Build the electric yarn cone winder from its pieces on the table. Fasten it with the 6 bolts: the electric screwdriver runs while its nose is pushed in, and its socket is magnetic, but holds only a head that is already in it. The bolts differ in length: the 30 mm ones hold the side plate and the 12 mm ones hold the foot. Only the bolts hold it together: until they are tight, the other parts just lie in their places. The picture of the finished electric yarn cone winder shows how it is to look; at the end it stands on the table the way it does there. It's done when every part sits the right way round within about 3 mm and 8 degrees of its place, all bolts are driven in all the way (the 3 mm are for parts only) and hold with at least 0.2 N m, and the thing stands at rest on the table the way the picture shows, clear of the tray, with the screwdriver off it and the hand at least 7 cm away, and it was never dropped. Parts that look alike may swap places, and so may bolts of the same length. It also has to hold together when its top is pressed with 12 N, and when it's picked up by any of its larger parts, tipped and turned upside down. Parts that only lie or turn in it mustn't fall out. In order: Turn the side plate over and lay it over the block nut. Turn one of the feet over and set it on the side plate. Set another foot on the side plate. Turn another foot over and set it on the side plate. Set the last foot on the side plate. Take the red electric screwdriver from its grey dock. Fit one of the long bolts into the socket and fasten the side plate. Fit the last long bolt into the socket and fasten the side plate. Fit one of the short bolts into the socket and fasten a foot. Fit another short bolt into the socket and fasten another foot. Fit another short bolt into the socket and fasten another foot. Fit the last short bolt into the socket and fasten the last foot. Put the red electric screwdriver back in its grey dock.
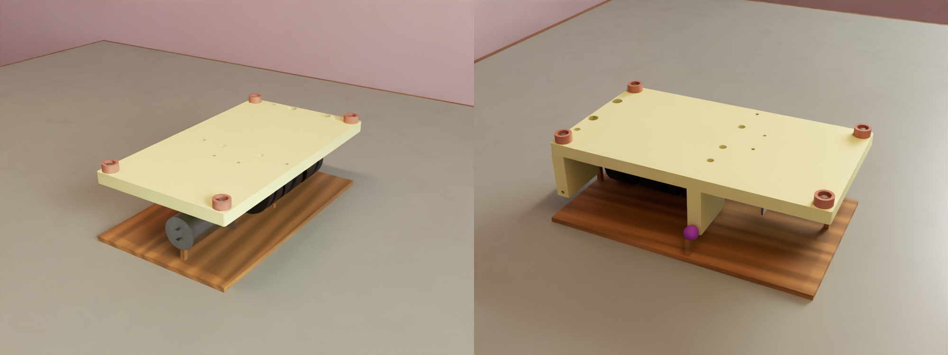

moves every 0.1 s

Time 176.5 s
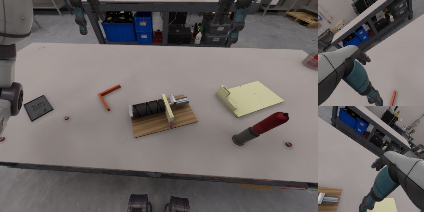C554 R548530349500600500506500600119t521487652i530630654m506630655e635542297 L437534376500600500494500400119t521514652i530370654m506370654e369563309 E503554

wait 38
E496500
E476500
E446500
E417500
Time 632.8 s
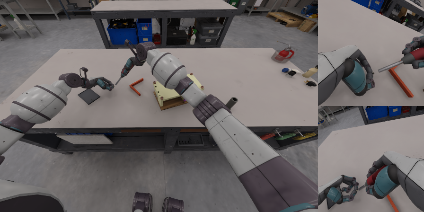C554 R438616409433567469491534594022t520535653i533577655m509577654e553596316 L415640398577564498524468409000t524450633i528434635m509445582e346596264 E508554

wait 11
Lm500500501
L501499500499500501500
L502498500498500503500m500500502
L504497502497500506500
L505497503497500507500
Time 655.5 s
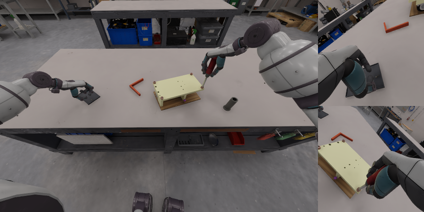C554 R571596385500600498441502581022t519536653i534577655m509578654e641580274 L374642378510599496452502412003t524459634i526425636m508446593e330570250 E508554

hold
hold
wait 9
R501498499501500499500t504527491
R501497498502500499500
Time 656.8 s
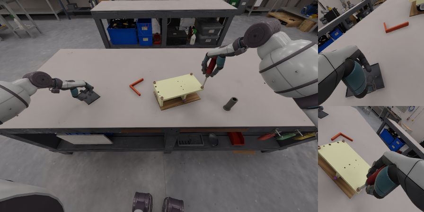C554 R571596385501600498441502581022t520535653i534577655m509578654e641580274 L374642378510599496452502412003t524459634i526425636m508446593e330570250 E508554

hold
R500498498
hold
hold
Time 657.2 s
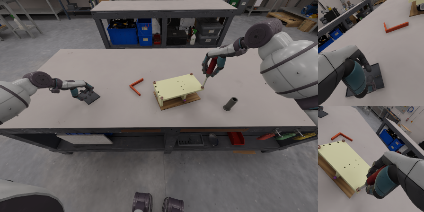C554 R571596384501600500441501581022t520536653i534577655m509578654e642580273 L374642378510599496452502412003t524459634i526425636m508446593e330570250 E508554

hold
hold
Rt505527491
hold
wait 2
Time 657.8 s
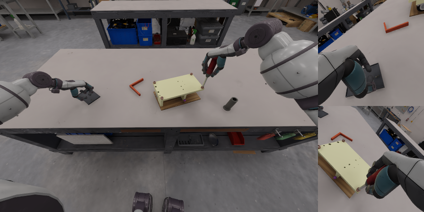C554 R571596384501600500441501581022t520536653i534578655m509577654e642580273 L374642378510599496452502412003t524459634i526425636m508446593e330570250 E508554

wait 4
R500499500
R501500500
R501501500
R501503499
R500504499
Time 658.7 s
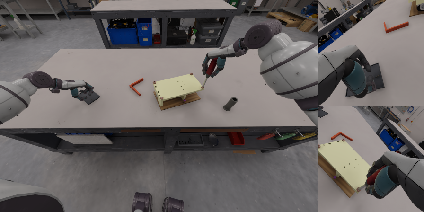C554 R572597384501600500441501581022t520536653i534578655m509577654e642580273 L374642378510599496452502412003t524459634i526425636m508446593e330570250 E508554

R500504500
R500505500
R500507500
R500507500
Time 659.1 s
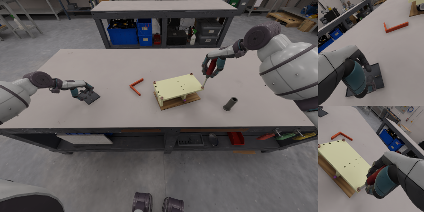C554 R572598384501600500441501581022t520536653i534578655m509577654e642581273 L374642378510599496452502412003t524459634i526425636m508446593e330570250 E508554

hold
hold
Rt504526492
hold
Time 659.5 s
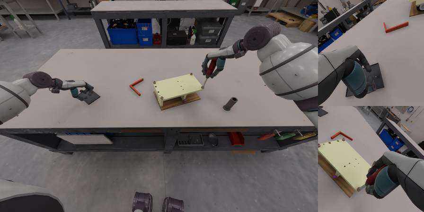C554 R572598384502600500441501581022t520536653i534577655m509577654e642581273 L374642378510599496452502412003t524459634i526425636m508446593e330570250 E508554

R499505500
hold
R499505500
hold
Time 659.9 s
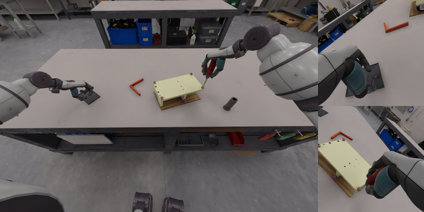C554 R571598384502600500441501581022t520535653i534577655m509577654e642581273 L374642378510599496452502412003t524459634i526425636m508446593e330570250 E508554

R499505499
R500505499
R501505499500500500500
R501505500
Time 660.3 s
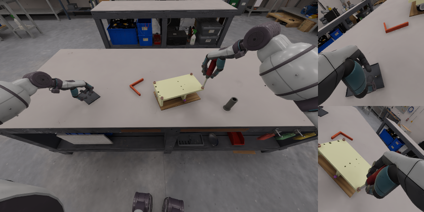C554 R572598384502600500441501581022t520535653i534577655m509577654e642581273 L374642378510599496452502412003t524459634i526425636m508446593e330570250 E508554

R501505501
R500505502
hold
R499505501
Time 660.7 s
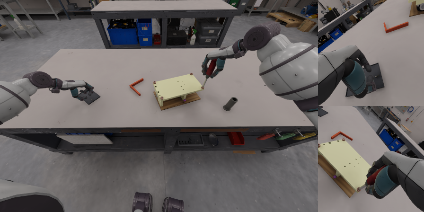C554 R572598384502600500441501581022t520535653i534577655m509577654e642581273 L374642378510599496452502412003t524459634i526425636m508446593e330570250 E508554

hold
R500506499
hold
hold
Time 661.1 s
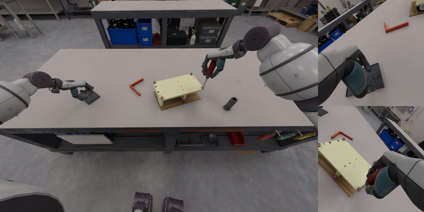C554 R572598384502600500441501581022t520535653i534577655m509577654e642581273 L374641378510599496452502412003t524459634i526425636m508446593e330570250 E508554

R499505501
hold
hold
hold
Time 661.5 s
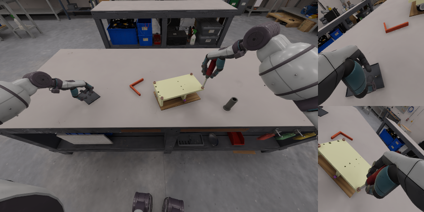C554 R571598384502600500441501581022t520535653i534577655m509577654e642581273 L374642378510599496452502412003t524459634i526425636m508446593e330570250 E508554

hold
hold
hold
hold
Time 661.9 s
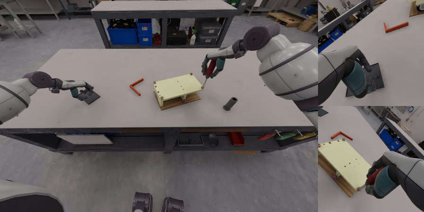C554 R571598384502600500441501581022t520535653i534577655m509577654e642581273 L374641378510599496452502412003t524459634i526425636m508446593e330570250 E508554

hold
hold
Rt503526492
hold
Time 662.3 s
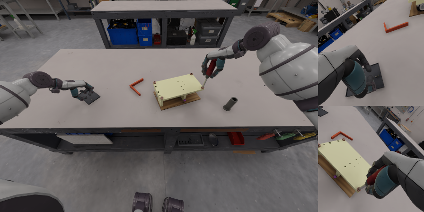C554 R571598384502600500441501581022t520535653i534577655m509577654e642581273 L374641378510599496452502412003t524459634i526425636m508446593e330570250 E508554

hold
hold
hold
hold
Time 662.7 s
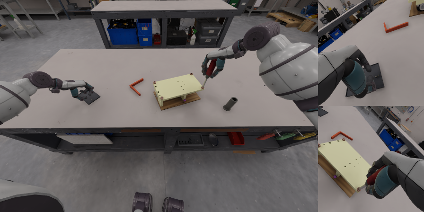C554 R571598384502600500441501581022t520535653i534577655m509577654e642581273 L374641378510599496452502412003t524459634i526425636m508446593e330570250 E508554

hold
hold
hold
hold
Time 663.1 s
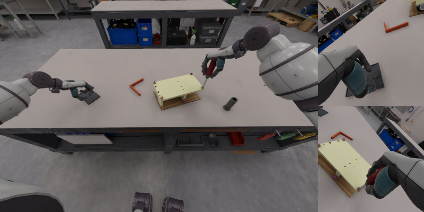C554 R571598384502600500441501581022t520535653i534577655m509577654e642581273 L374641378510599496452502412003t524459634i526425636m508446593e330570250 E508554

hold
hold
hold
hold
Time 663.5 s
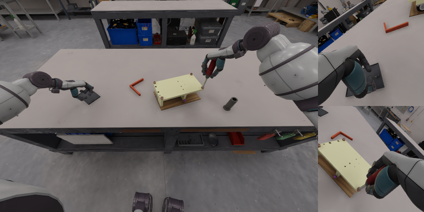C554 R571598384502600500441501581022t520535653i534577655m509577654e642581273 L374641378510599496452502412003t524459634i526425636m508446593e330570250 E508554

hold
hold
hold
hold
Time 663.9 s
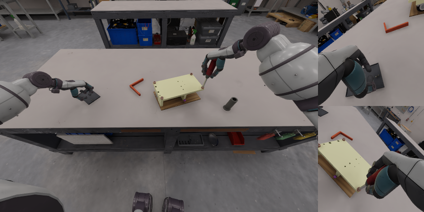C554 R571598384502600500441501581022t520535653i534577655m509577654e642581273 L374641378510599496452502412003t524459634i526425636m508446593e330570250 E508554

hold
hold
hold
hold
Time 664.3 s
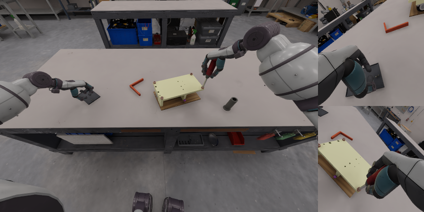C554 R571598384502600500441501581021t520535653i534577655m509577654e642581273 L374641378510599496452502412003t524459634i526425636m508446593e330570250 E508554

hold
hold
Rt504527491
hold
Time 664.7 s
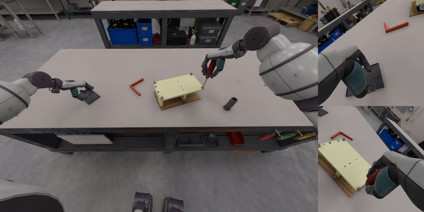C554 R571598384502600500441501581021t520535653i534577655m509577654e642581273 L374641378510599496452502412003t524459634i526425636m508446593e330570250 E508554

hold
hold
hold
hold
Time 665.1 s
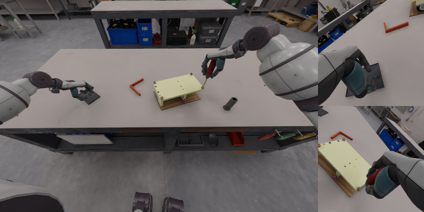C554 R571598384502600500441501581021t520535653i534577655m509577654e642581273 L374641378510599496452502412003t524459634i526425636m508446593e330570250 E508554

hold
hold
hold
hold
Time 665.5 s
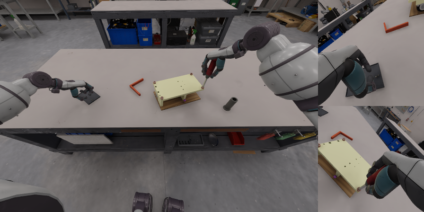C554 R571598384502600500441501581021t520535653i534577655m509577654e642581273 L374641378510599496452502412003t524459634i526425636m508446593e330570250 E508554

hold
hold
hold
hold
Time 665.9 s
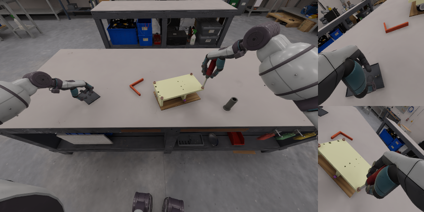C554 R571598384502600500441501581021t520536653i534577655m509577654e642581273 L374641378510599496452502412003t524459634i526425636m508446593e330570250 E508554

hold
hold
Ri498486495
hold
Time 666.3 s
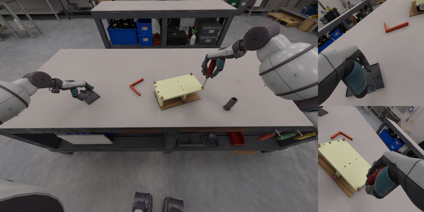C554 R571598384502600500441501581021t520535653i534577655m509577654e642581273 L374641378510599496452502412003t524459634i526425636m508446593e330570250 E508554

hold
Ri497487496
hold
hold
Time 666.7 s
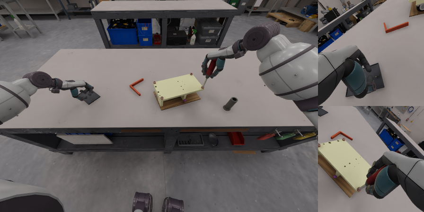C554 R572598384502600500441501581021t520536653i534577655m509577654e642581273 L374641378510599496452502412003t524459634i526425636m508446593e330570250 E508554

hold
hold
R500505500
hold
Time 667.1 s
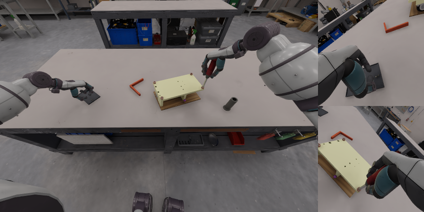C554 R572598384502600500441501581021t520536653i534577655m509577654e642581273 L374641378510599496452502412003t524459634i526425636m508446593e330570250 E508554

hold
hold
hold
hold
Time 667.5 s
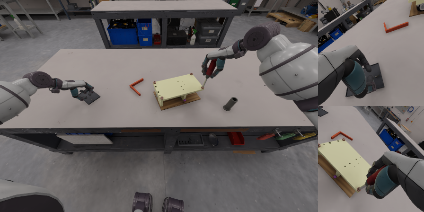C554 R572598384502600500441501581021t520536653i534577655m509577654e642581273 L374641378510599496452502412003t524459634i526425636m508446593e330570250 E508554

R500504500
R500502500
hold
hold
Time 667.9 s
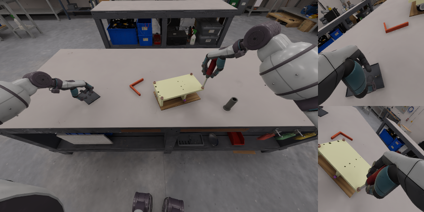C554 R572597384502600500441501581021t520536653i534577655m509577654e642581273 L374642378510599496452502412003t524459634i526425636m508446593e330570250 E508554

hold
hold
hold
hold
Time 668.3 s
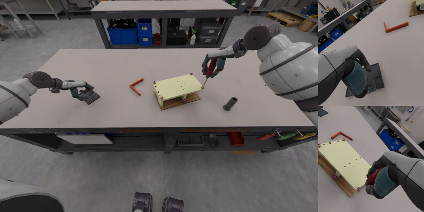C554 R572597384502600500441501581021t520536653i534577655m509577654e642581273 L374641378510599496452502412003t524459634i526425636m508446593e330570250 E508554

hold
hold
hold
hold
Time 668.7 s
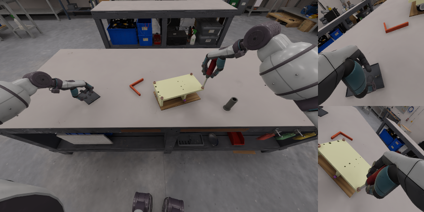C554 R572597384502600500441501581021t520536653i534577655m509577654e642581273 L374641378510599496452502412003t524459634i526425636m508446593e330570250 E508554

hold
hold
hold
hold
